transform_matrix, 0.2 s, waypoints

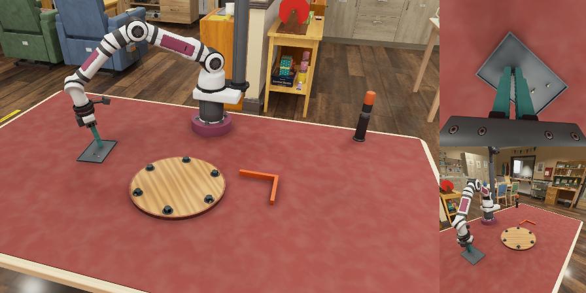R 274 -360 21, -12 13 -98, 73 69 0, 6. Camera 1225 368 724, -81 -22 -54, -27 96 1
matrix: -0.675 0.728 -0.121 0.274 0.717 0.685 0.128 -0.360 0.176 -0.001 -0.984 0.021; gripper: 0.006

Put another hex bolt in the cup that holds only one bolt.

matrix: -0.699 0.704 -0.125 0.274 0.693 0.710 0.123 -0.355 0.176 -0.001 -0.984 0.037; gripper: 0.004
